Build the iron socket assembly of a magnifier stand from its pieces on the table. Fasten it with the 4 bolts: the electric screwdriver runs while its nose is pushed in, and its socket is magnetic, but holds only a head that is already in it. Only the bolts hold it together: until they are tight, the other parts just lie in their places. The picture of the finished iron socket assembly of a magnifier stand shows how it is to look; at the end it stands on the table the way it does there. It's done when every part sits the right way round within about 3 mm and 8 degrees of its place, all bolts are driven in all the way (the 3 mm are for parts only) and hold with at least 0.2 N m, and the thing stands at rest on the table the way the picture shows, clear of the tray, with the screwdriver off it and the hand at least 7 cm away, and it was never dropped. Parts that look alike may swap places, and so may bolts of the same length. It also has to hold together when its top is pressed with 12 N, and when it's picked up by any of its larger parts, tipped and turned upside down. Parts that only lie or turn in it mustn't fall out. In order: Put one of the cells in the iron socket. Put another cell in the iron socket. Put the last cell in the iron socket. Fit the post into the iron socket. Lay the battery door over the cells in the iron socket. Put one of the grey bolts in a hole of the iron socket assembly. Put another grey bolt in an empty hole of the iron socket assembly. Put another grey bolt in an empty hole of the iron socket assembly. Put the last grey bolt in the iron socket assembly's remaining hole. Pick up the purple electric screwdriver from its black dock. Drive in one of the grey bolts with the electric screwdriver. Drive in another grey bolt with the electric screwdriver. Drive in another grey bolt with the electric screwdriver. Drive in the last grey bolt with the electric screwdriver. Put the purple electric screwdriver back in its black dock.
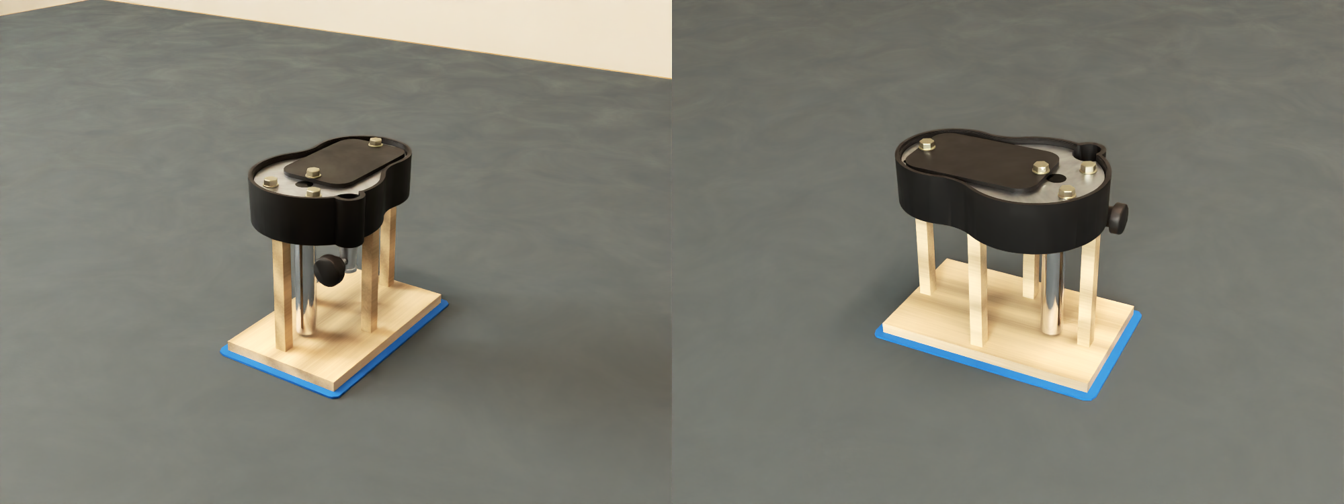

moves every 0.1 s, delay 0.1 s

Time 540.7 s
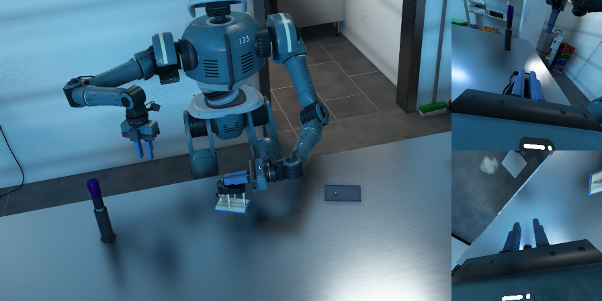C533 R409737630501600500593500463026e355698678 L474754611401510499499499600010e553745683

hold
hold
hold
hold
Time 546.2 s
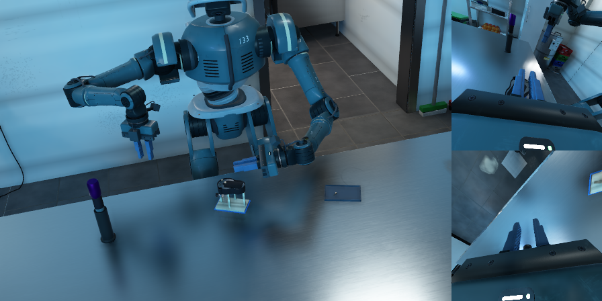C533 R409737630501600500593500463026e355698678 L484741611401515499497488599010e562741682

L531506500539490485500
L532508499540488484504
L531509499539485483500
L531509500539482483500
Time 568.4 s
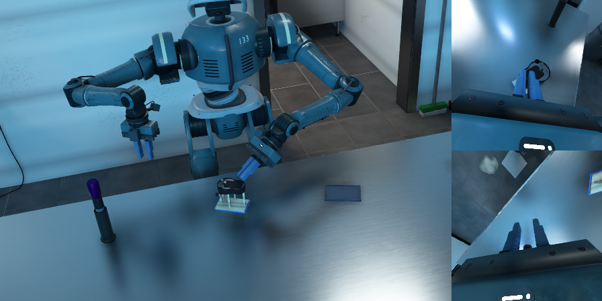C533 R409737630500600500593500463026e355698678 L486750608428555458449499586006e581721680

hold
hold
hold
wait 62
L499502500
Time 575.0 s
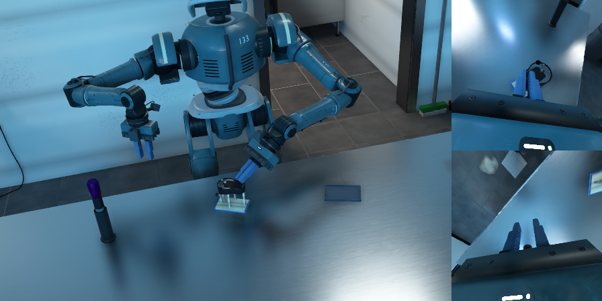C533 R409737630501600500593500463026e355698678 L485751607428555458449499586006e580721679

L499504501e500498499
L499504501
hold
hold
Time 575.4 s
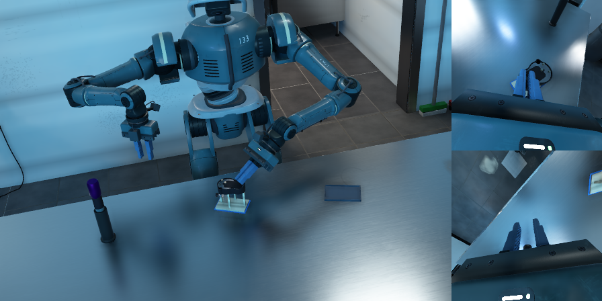C533 R409737630501600500593500463026e355698678 L485752607428555458449499586006e580721679

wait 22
L500501500
L500501500499499499500
L500502500
L500502500500500500500
L500502500
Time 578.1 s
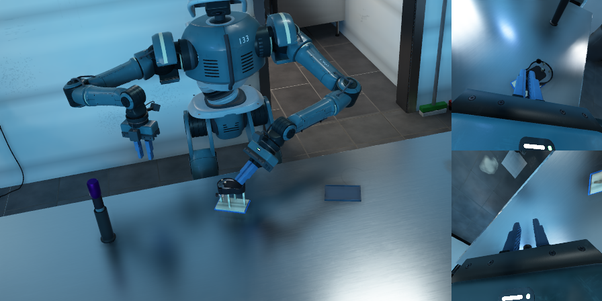C533 R409737630501600500593500463026e355698678 L485753607429556457448500585006e580721679

L500501500
L500501500
L500501499500500501500
L499501499499500502500
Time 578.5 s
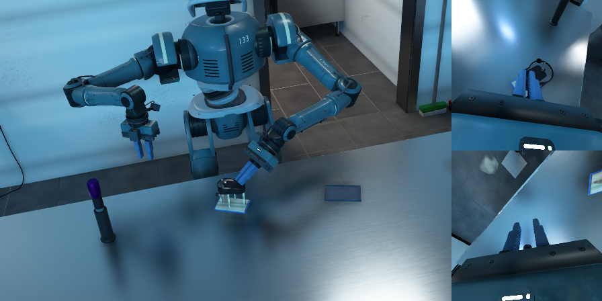C533 R409737630501600500593500463026e355698678 L485753607429555457448500586006e580721679

L500500500497500505500
L500500500495500508500
L501499500494500511500
L501499501493500512500
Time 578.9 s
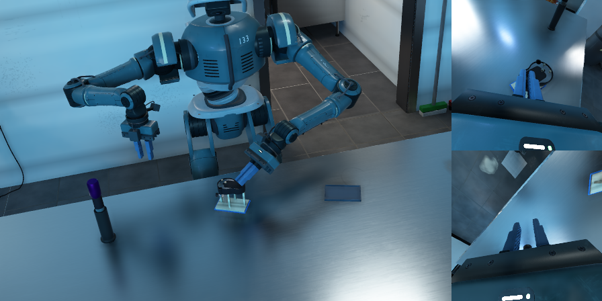C533 R409737630501600500593500463026e355698678 L485753607425548455448500586006e581724682

L502500501493500512500
L502500500493500512500
L502500500494500510500
L502501500
